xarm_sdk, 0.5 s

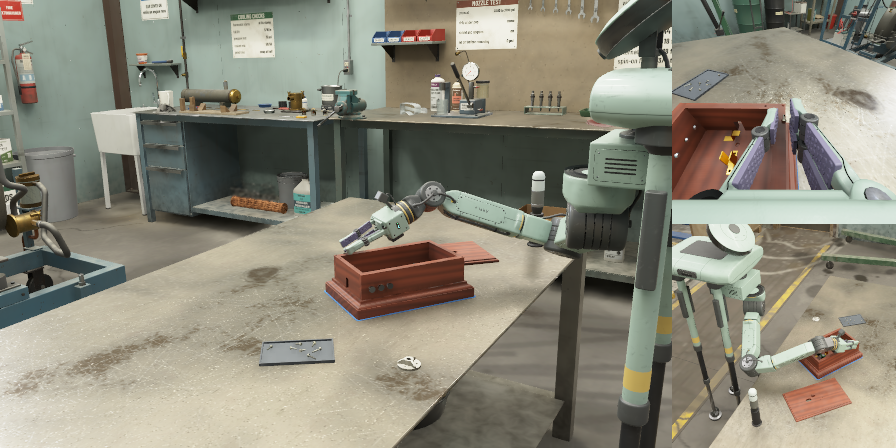R 788 41 875, 50 76 -41, 84 -55 0, 14. Base. Camera -55 1309 1359, 55 -79 -27, -82 -57 -3
arm.set_servo_cartesian([788.2, 40.9, 874.7, 179.4, -66.0, 57.3])
arm.set_gripper_position(101)
base.move(0.0, 0.0, 0.0)

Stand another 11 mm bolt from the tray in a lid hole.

arm.set_servo_cartesian([788.8, 41.3, 872.7, 179.4, -66.0, 57.4])
arm.set_gripper_position(2)
